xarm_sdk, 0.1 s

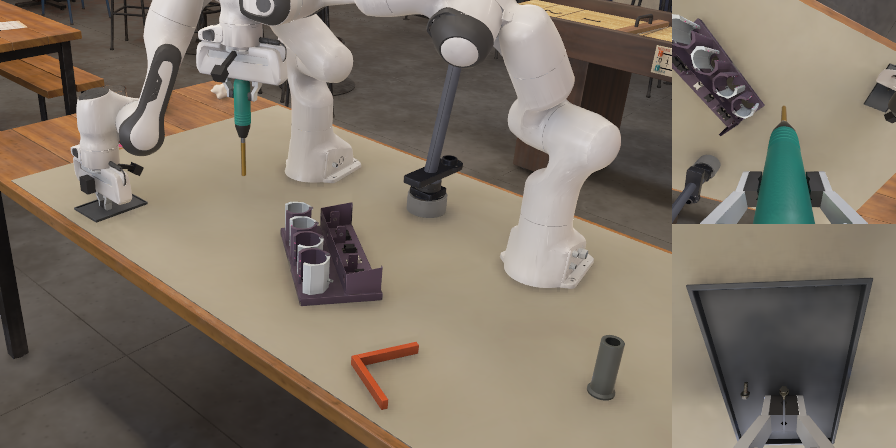R 597 -532 15, 0 0 -100, 0 100 0, 2. L 431 -202 346, 1 1 -100, 37 -93 -1, 36. Camera 1479 1068 888, -65 -61 -46, -70 72 4
right.set_servo_cartesian([596.9, -531.8, 15.2, -179.9, 0.3, 179.9])
right.set_gripper_position(17)
left.set_servo_cartesian([430.5, -201.6, 345.6, -179.7, -0.9, 21.9])
left.set_gripper_position(381)

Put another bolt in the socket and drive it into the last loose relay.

right.set_servo_cartesian([597.9, -532.1, 23.8, -179.9, 0.2, 179.9])
right.set_gripper_position(0)
left.set_servo_cartesian([430.5, -201.6, 346.8, -179.7, -0.9, 21.9])
left.set_gripper_position(279)
